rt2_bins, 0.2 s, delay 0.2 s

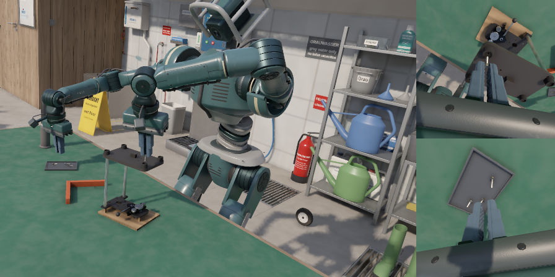R 457 -420 826, -13 -3 -99, 24 -97 -1, 8. L 465 106 1000, -21 -12 -97, 50 -86 0, 6. Base. Camera 1056 824 1348, -73 -62 -30, -67 73 13

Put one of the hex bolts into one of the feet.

0 129 127 118 128 128 120 234 128 128 128 128 128 128 255 128 128 128
